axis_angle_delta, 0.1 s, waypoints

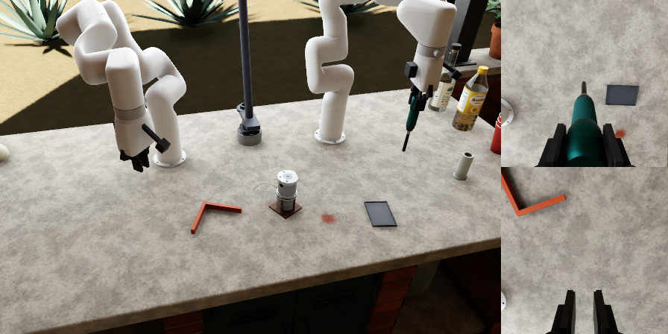R 431 -411 270, 0 0 -100, 72 -69 0, 17. L 410 427 343, 1 1 -100, 98 -18 1, 34. Camera 1367 -335 930, -77 19 -61, 24 97 0

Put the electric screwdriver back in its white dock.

right position: 0.0 -0.1 -0.1; rotation: 0.25 -0.39 0.89 0.6; gripper: 1.6
left position: 0.3 9.5 -0.2; rotation: 0.06 -0.02 1.00 4.0; gripper: 0.0
